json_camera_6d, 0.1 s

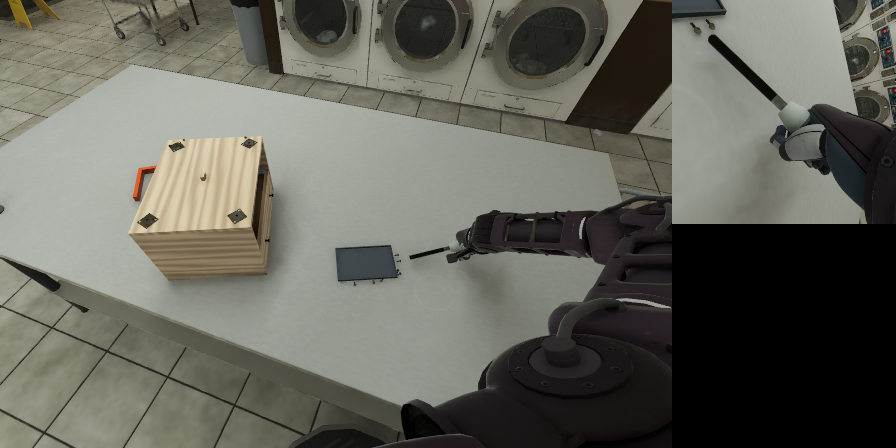R 326 86 784, 31 72 63, -10 -63 77, 0, tips 29 53 86, 16 30 59, 5 28 59, -7 25 55, -18 24 54. Base. Head -26 51. Camera 699, 0 -62 -78
{"arm": {"position": [0.326, 0.086, 0.784], "rotation": [-0.945, 0.303, 0.126, -0.100, -0.630, 0.770], "gripper": 0.000, "thumb": [0.029, 0.053, 0.086], "index": [0.016, 0.030, 0.059], "middle": [0.005, 0.028, 0.059], "ring": [-0.007, 0.025, 0.055], "little": [-0.018, 0.024, 0.054]}, "base": [0.000, 0.000, 0.000], "head": [-0.450, 0.897]}

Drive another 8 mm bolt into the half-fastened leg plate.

{"arm": {"position": [0.324, 0.089, 0.786], "rotation": [-0.953, 0.280, 0.118, -0.049, -0.526, 0.849], "gripper": 0.000, "thumb": [0.028, 0.056, 0.085], "index": [0.017, 0.039, 0.046], "middle": [0.004, 0.036, 0.047], "ring": [-0.009, 0.035, 0.044], "little": [-0.017, 0.033, 0.039]}, "base": [0.000, 0.000, 0.001], "head": [-0.448, 0.897]}
